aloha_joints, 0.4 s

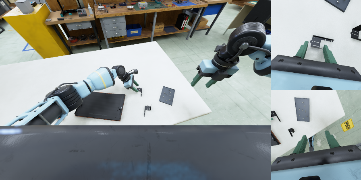R joints 113 65 -87 119 -86 94 60, 415 -313 1022, 0 0 -100, -10 -99 0, 59. L joints 78 12 -75 55 91 -60 -63, 562 -12 787, -5 -58 -82, -100 8 0, 49. Torso joints 459. Base. Head 0 56. Camera 152 0 1363, 56 0 -83, 0 -100 0
[1.368, 0.201, -1.303, 0.966, 1.591, -1.043, -1.107, 0.44, 1.969, 1.143, -1.522, 2.080, -1.509, 1.643, 1.043, 0.54, 0.459, 0.000, 0.000, 0.000, -0.001, 0.978]

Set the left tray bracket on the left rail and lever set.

[1.361, 0.189, -1.302, 0.946, 1.588, -1.036, -1.118, 0.44, 1.968, 1.143, -1.522, 2.080, -1.509, 1.643, 1.042, 0.54, 0.459, 0.000, 0.000, 0.000, -0.001, 0.978]
